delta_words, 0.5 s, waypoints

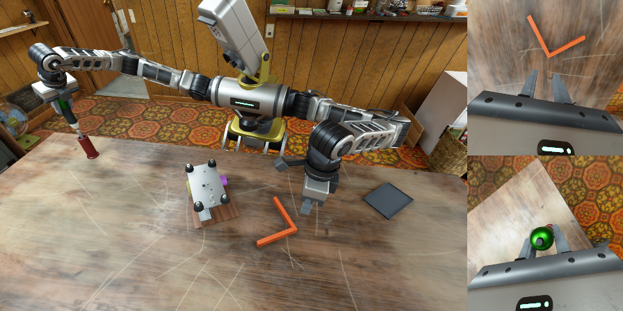R -615 401 689, -37 90 21, 50 0 86, 31. L 182 464 319, 0 100 0, 34 0 94, 30. Base. Camera 635, 0 68 73, 100 1 0

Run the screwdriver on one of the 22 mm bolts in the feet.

R right 28 up 64 near 11 ccw 8 close 31 L right 0 B500500500
